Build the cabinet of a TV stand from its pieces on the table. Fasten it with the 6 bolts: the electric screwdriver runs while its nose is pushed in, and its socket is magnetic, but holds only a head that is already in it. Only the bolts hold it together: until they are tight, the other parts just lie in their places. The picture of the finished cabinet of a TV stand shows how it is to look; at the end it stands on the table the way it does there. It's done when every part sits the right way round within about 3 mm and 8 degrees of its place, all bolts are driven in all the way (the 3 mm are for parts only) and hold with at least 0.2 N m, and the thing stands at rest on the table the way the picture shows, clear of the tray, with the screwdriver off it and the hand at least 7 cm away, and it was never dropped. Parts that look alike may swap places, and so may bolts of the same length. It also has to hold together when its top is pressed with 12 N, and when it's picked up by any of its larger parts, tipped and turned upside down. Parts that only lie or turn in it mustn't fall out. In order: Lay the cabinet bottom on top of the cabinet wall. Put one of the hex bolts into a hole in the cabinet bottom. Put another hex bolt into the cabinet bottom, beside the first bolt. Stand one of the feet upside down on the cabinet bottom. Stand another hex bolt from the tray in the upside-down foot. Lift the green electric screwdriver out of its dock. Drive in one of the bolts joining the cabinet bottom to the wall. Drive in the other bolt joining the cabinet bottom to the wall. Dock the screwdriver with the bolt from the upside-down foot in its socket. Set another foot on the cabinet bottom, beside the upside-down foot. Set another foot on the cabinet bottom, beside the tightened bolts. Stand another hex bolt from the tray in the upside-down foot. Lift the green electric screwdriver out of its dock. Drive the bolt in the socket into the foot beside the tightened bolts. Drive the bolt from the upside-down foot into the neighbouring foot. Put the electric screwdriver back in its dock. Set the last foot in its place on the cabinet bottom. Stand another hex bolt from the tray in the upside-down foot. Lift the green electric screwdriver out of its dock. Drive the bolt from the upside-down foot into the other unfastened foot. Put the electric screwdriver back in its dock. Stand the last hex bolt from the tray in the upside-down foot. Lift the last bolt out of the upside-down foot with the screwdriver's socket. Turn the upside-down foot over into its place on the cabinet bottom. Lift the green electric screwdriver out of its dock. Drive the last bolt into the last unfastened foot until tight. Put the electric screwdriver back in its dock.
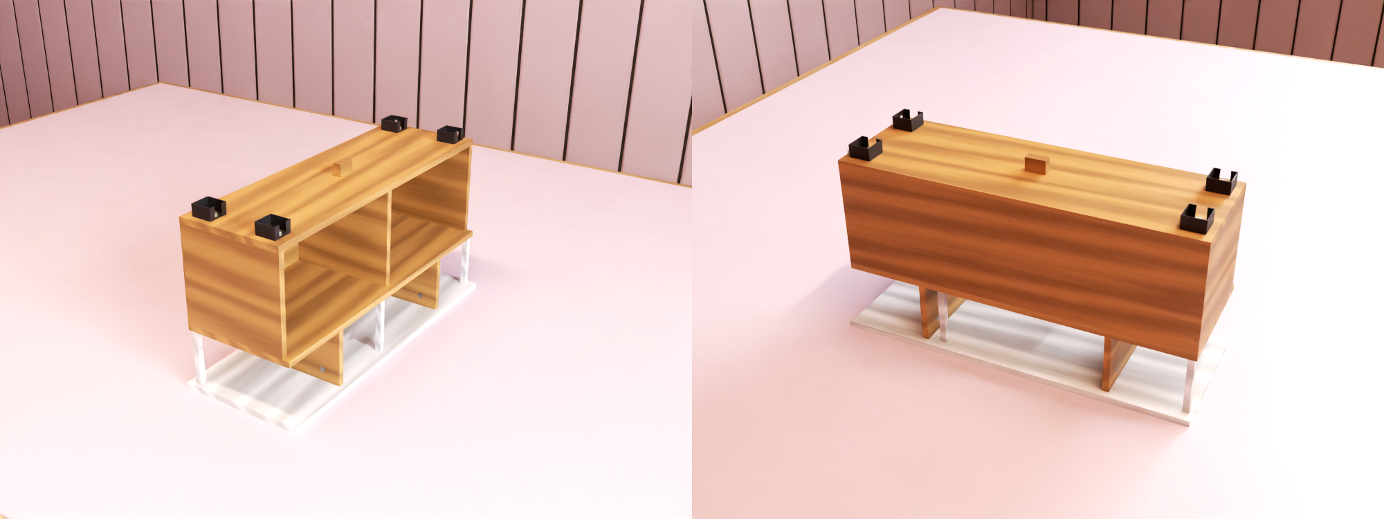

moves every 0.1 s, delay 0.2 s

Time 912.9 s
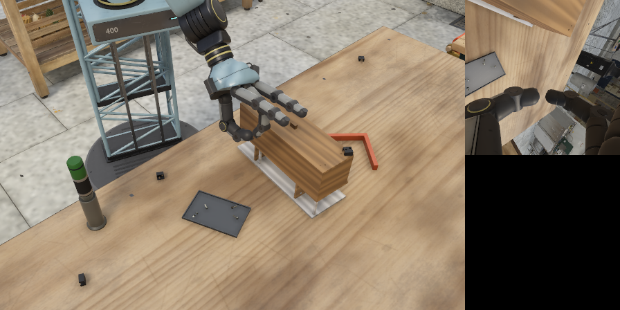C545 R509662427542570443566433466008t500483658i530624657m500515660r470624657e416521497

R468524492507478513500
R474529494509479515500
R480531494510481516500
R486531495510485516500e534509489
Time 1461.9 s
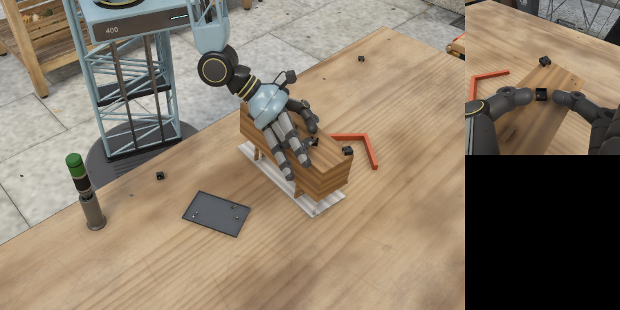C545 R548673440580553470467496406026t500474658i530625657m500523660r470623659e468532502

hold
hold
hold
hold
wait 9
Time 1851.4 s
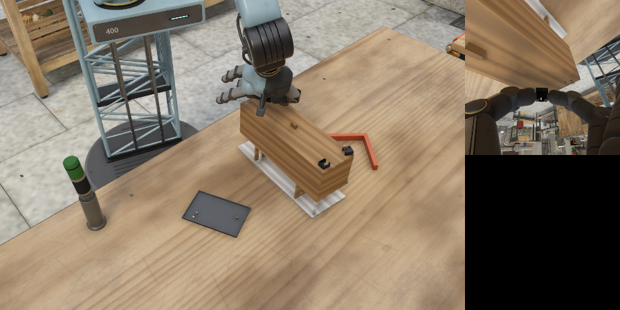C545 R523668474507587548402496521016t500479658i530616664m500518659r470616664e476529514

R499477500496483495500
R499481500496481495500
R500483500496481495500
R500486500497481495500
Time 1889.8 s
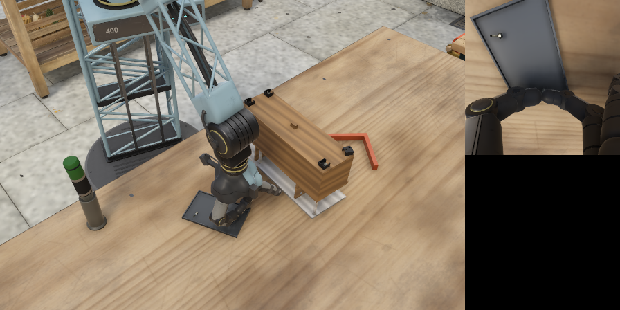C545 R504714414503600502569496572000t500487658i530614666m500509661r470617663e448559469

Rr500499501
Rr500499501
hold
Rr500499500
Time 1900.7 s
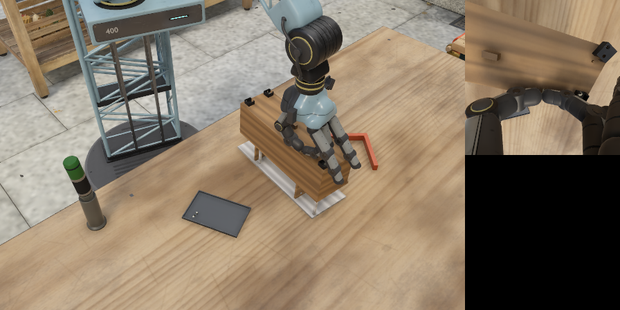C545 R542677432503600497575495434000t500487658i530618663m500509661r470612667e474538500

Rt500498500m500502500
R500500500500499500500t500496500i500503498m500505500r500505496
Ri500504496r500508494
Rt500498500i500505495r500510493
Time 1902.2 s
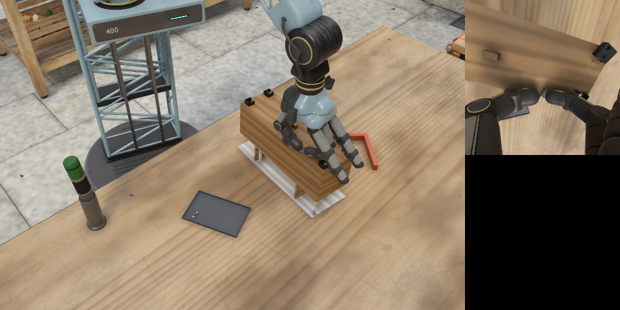C545 R542677432503600497575495434008t500483658i530624658m500514660r470622659e474538500

R498496499506501494500e486499489
R497496498511502489500e480502483
R496498497516503484500e475506477
R496499497519504481500e472511471
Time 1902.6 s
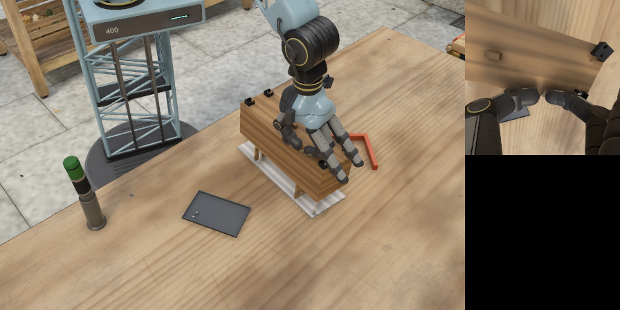C545 R542676432507600501575495434008t500483658i530624658m500514660r470622659e471538498

R496499496520504480500e472515468
R496500496520503479500e469520464
R496501497521503479500
R496501496521504479500
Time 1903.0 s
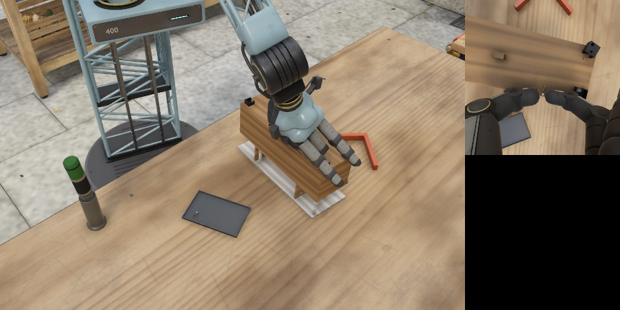C545 R541675432530593522570494429008t500483658i530624658m500514660r470622659e461541488

R497500496521504479500
R497501497520504479500
R497501497518504481500
R497501497516503484500
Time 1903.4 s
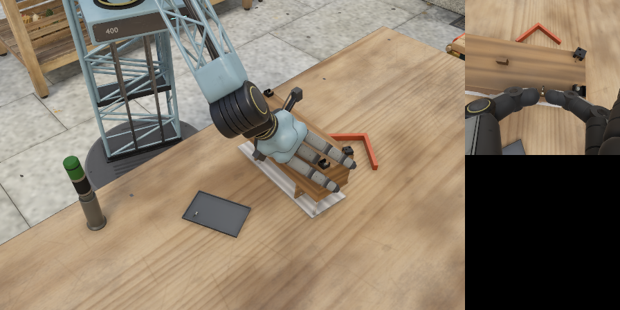C545 R541675431558568545565496424008t500483658i530624658m500514660r470622659e443556469

R498501499513502487500
R499502499509502490500
R500501500506501494500
hold
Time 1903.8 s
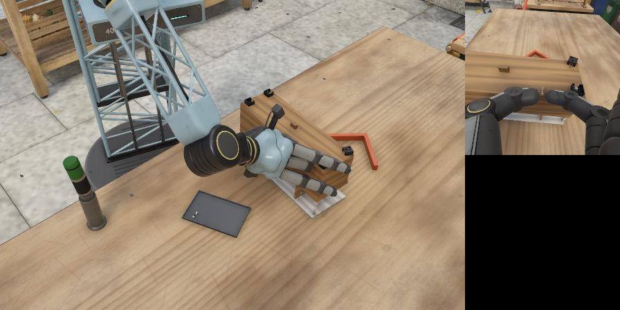C545 R540674431570547553561498421008t500483658i530624658m500514660r470622659e435566461

hold
hold
hold
hold
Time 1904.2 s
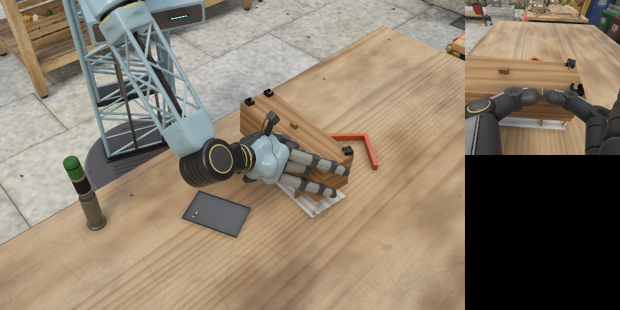C545 R540675431573541555561499420008t500483658i530624658m500514660r470622659e433570459

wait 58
R500501500
R502502501
R503503502
hold
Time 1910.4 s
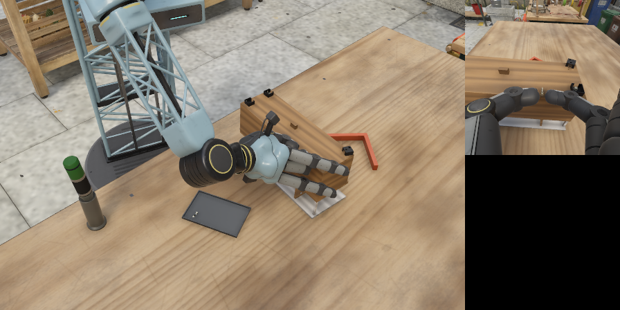C545 R540675431573541555561499420008t500483658i530624658m500514660r470622659e433571459

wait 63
Rt500502500m500499500r500502498
Rt500505500m500495500
Rt500505500
Rt500505500m500495500r500503497
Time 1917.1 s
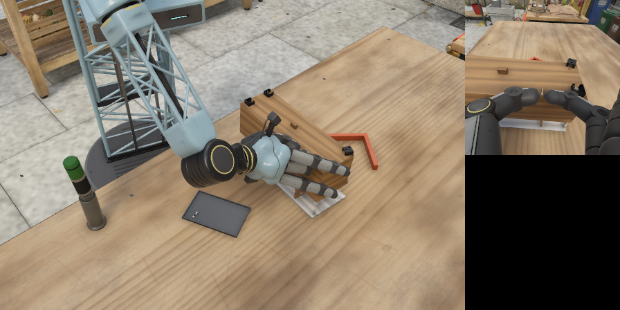C545 R541676431573541555561499420007t500484658i530624658m500514660r470622660e433571459

Rt500504500m500496500
Rt500500499m500499499
Rt500501499i500498501m500497499r500501499
Ri500497503r500500499
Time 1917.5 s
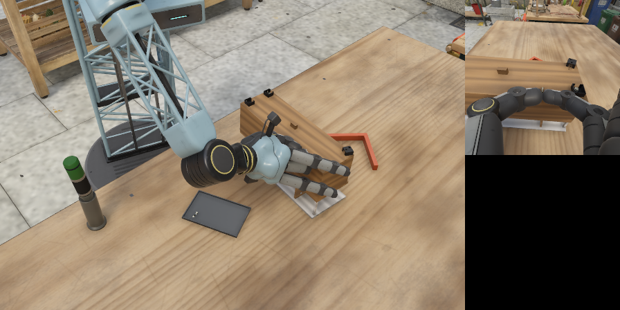C545 R541676431573541555561499420000t500489658i530624658m500509660r470621660e433571459

Ri500497503m500497499r500499500
R500498501i500499501
R500497500r500502498
R500495500
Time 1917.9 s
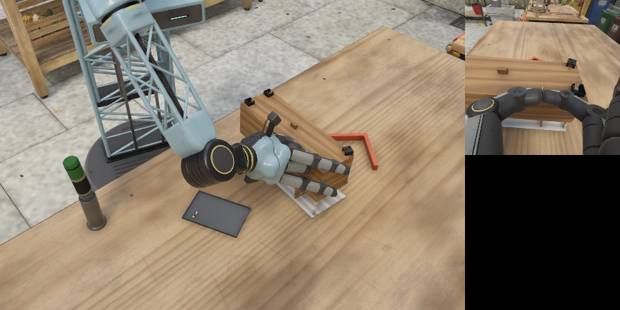C545 R541675431573541555561499420000t500488658i530619662m500508660r470616664e433571459

R500494500r500504497
hold
Ri500499500
hold
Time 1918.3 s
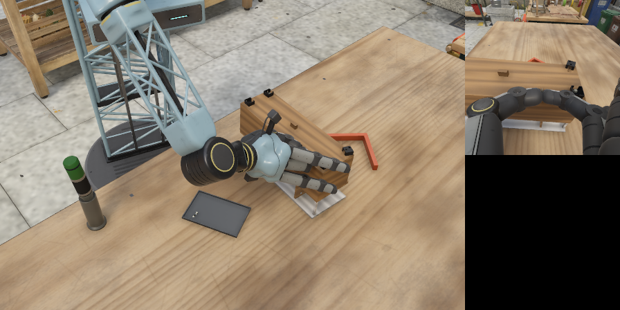C545 R541673431573541555561499420000t500488658i530619662m500508660r470615665e433569459

hold
Ri500496503
Ri500496503
hold
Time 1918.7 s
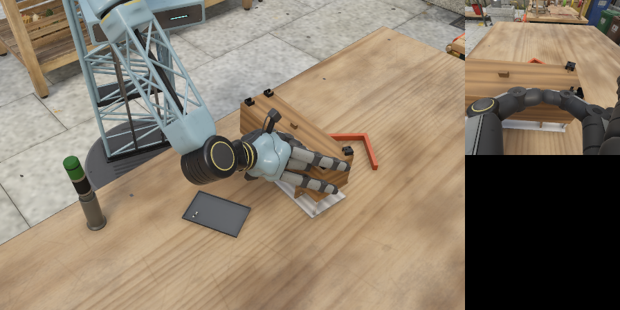C545 R541673431573541555561499420000t500488658i530618662m500508660r470618663e433569459

hold
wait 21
R500501500
R500502500
R500504500e503501500
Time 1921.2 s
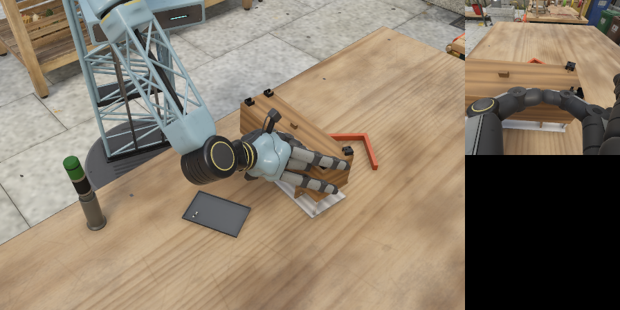C545 R541674431573541555561499420000t500488658i530614665m500508660r470618663e433569459

R500504500
R500503500i500501500m500498499r500501499
R499502500t500499500i500505497m500501500r500503497
Rt500496500i500509493m500505500r500505496
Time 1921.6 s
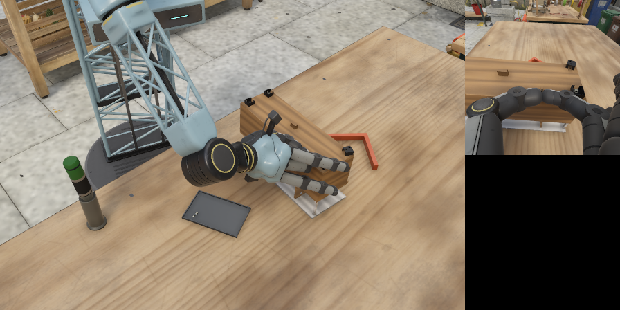C545 R541675431573541555561499421000t500488658i530614665m500508660r470618663e434570459

Rt500495500i500509493m500506500r500505496
hold
Rr500505496
Rr500503497
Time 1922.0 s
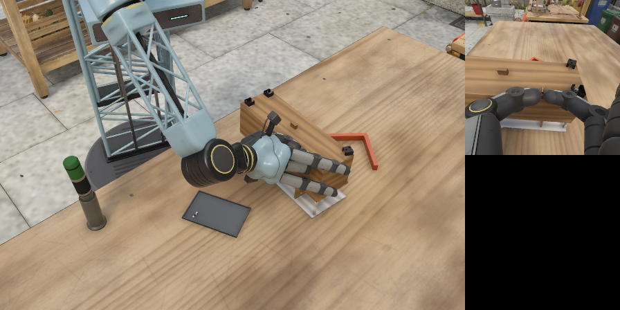C545 R541675431573541555561499420005t500485658i530622659m500513660r470621661e434570459

hold
Rr500503497
hold
hold
hold
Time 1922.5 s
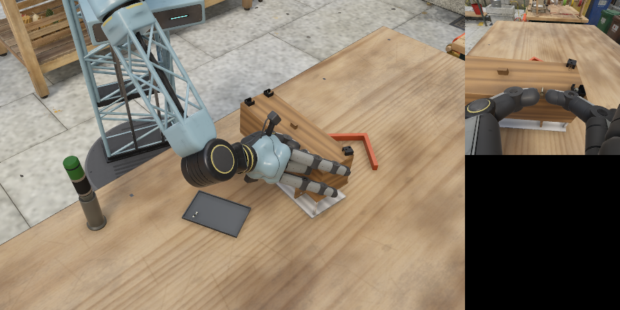C545 R541675431573541555561499420008t500483658i530625657m500514660r470622659e434570459

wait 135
R499499500500501500500
R499497500500503500500
R499496500500504500500
R500498501500504500500
R500500501500503500500
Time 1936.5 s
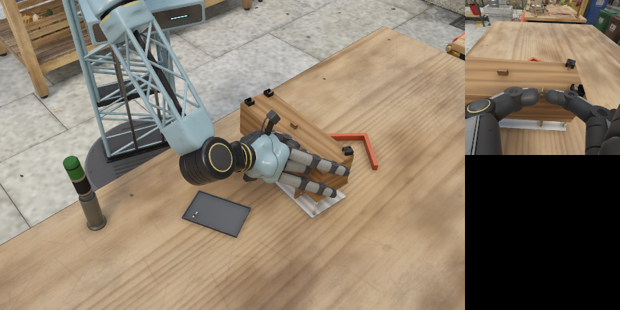C545 R541675431574541553559499419008t500483658i530625657m500514660r470622659e433569459

R500501501
hold
hold
hold
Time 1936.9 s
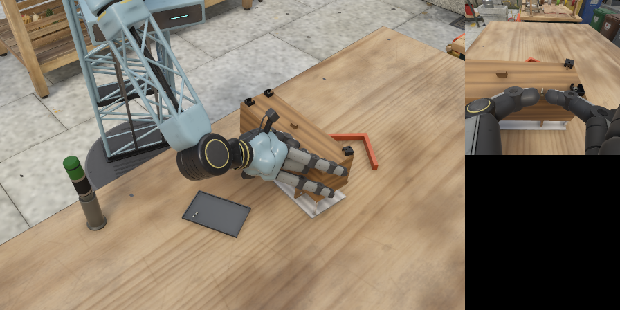C545 R541675431576541551556499417008t500483658i530625657m500514660r470622659e432568460

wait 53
R501501501
R503503501
R503503501
hold
hold
hold
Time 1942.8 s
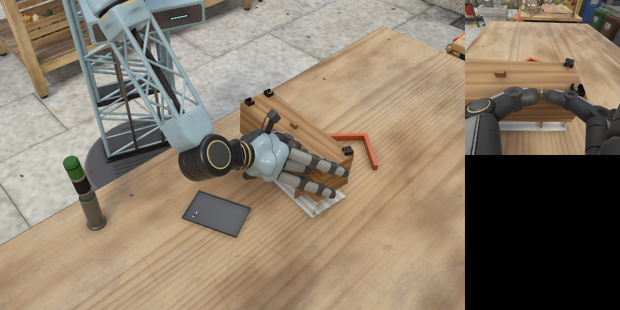C545 R542675432576541551556499417008t500483658i530625657m500514660r470622659e432568460

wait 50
Rt500502500m500498500r500503498
Rt500505500m500495500
hold
Rt500505500m500495500
Rt500504500m500496500
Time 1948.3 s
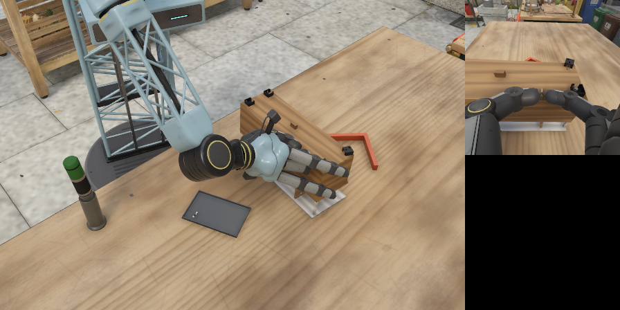C545 R542675432576541551556499417003t500486658i530625657m500512660r470624658e432568460

Rt500499500m500499500
Rt500500499i500497503m500498498r500497503
Ri500494505r500494505
Rt500502499i500493506m500497498r500493506
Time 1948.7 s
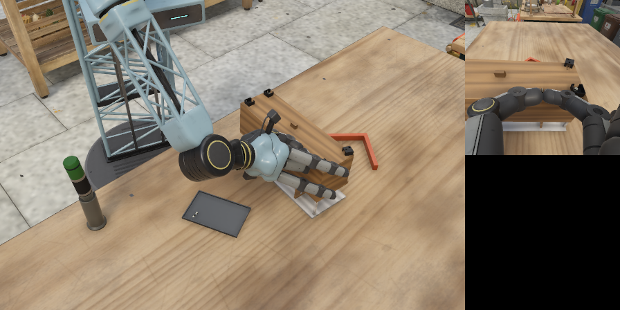C545 R542675432576541551556499417000t500488658i530625657m500510661r470625657e432568460

R500498501r500494505
R500496501i500495504r500495504
R499495500
R499495499i500497502r500497502
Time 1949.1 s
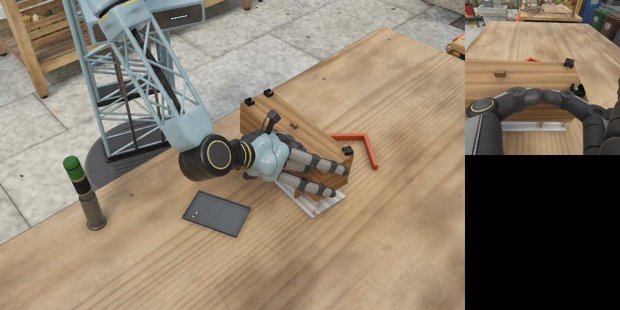C545 R542675432576541551556499417000t500488658i530618663m500509660r470618663e432568460

hold
R500498500
hold
hold
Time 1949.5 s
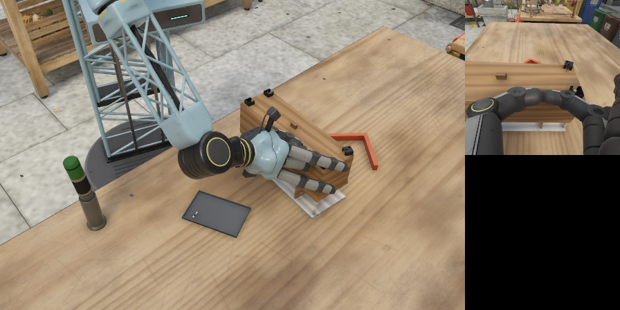C545 R541673432576541551556499417000t500488658i530614665m500509660r470614665e432567460

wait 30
R500498499i500498501m500495498r500499501
R498493498i500496503r500496502
R500488497499501501500i500495503r500495503
R506486498497501506500i500495503r500495503
R512488499494501511500i500496503r500497502
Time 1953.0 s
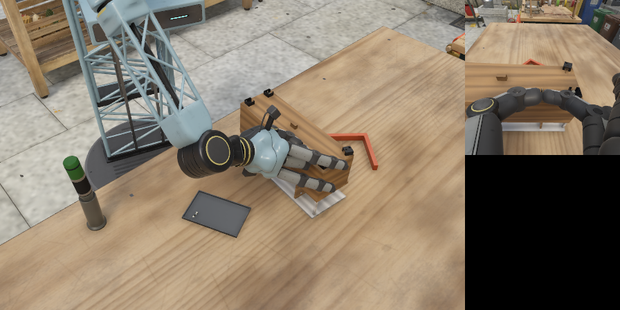C545 R541671431576541550555499417000t500487658i530611667m500509660r470610668e432565461

R514490501492502515500r500497502
R513493501491503517500i500498501
R512494502490503517500
R514495502490502518500
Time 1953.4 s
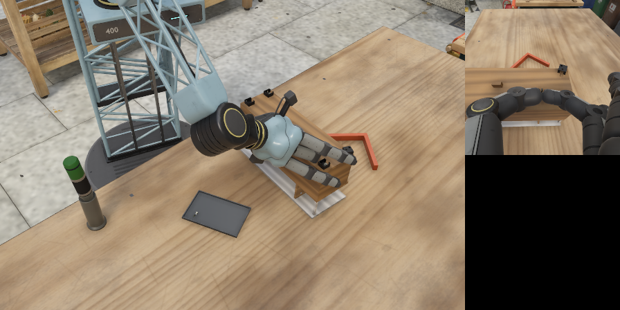C545 R546667431568559543553501415000t500487658i530607670m500509660r470607670e441554470

R513496502490502518500
R514496502490502518500
R514496502490503518500
R514496501489503518500
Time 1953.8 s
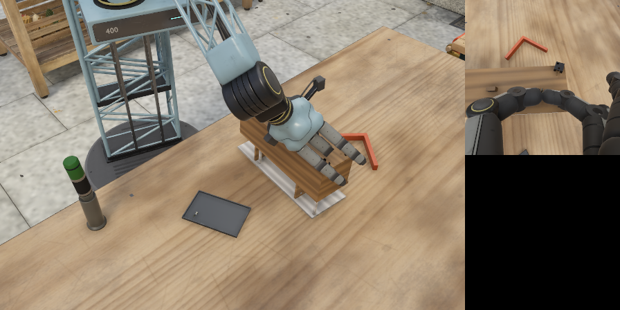C545 R550666431555576534550503414000t500487658i530606670m500509660r470607670e451546478

R513496502489502519500
R514497502490502519500
R514497502490502518500
R514499502490503518500
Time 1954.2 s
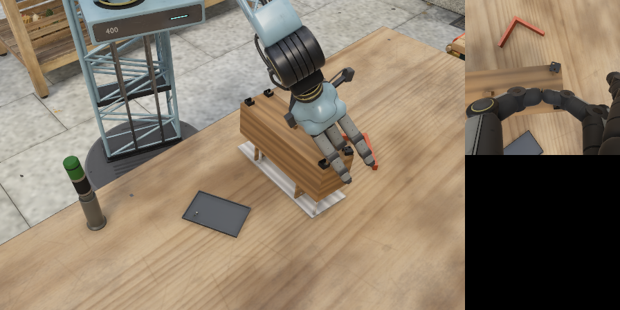C545 R556665431532593520546503411000t500487658i530606670m500509660r470607670e471541494

R514498502490503518500
R514499502489502519500
R514499503490502519500
R514500503490502519500
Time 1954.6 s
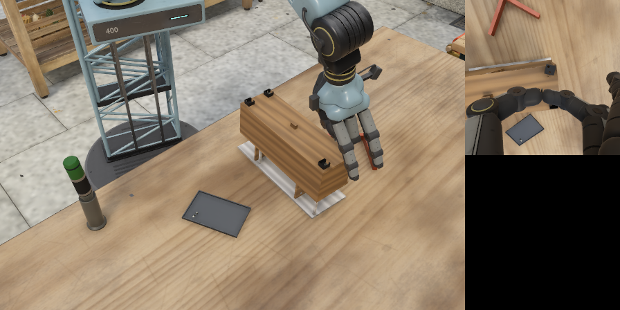C545 R561664431508599506542502409000t500487658i530606670m500509660r470607670e486543505

R515501502490502518500
R515503502492502515500
R511506502494501510500
R505510500497500506500
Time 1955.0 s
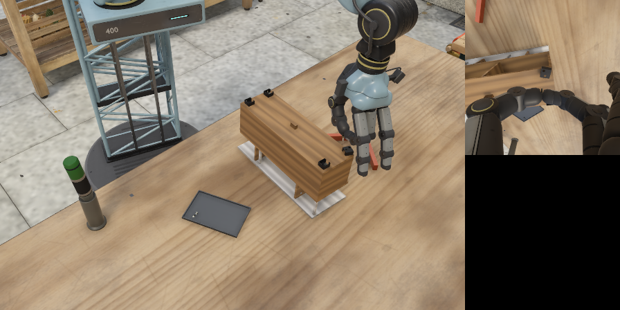C545 R566664432487599495539500408000t500487658i530606670m500509660r470607670e498550511

R502513500
R500512500
R499508500
hold
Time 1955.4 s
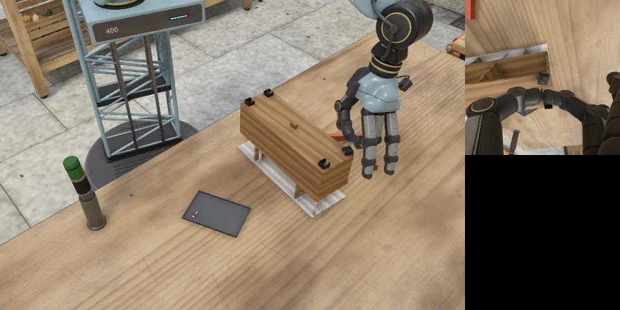C545 R568669432480598492538500408000t500487658i530606670m500509660r470607670e506557513

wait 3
R500499500
hold
Rt500503498
hold
hold
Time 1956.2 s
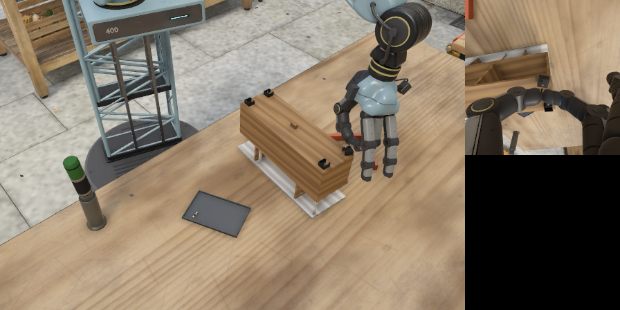C545 R568669432480598492538500408000t500487658i530606670m500509660r470607670e506557513

hold
hold
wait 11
Rm500496498
hold
